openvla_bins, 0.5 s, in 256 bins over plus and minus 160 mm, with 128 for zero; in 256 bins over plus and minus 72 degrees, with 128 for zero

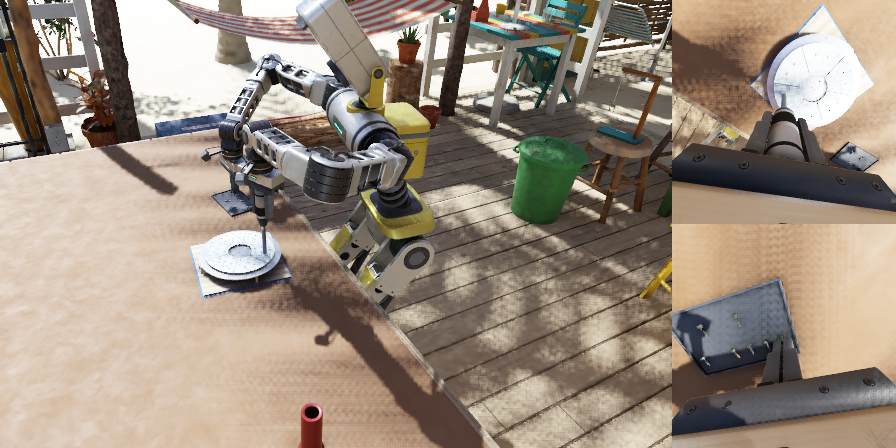R -336 -117 1699, -4 83 56, -55 -49 68, 2. L -186 -33 1288, -4 83 55, -81 -35 47, 33. Base. Camera 873, 4 -83 -55

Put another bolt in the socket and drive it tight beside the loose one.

128 128 128 128 128 128 1 128 130 129 128 128 128 54 128 128 128
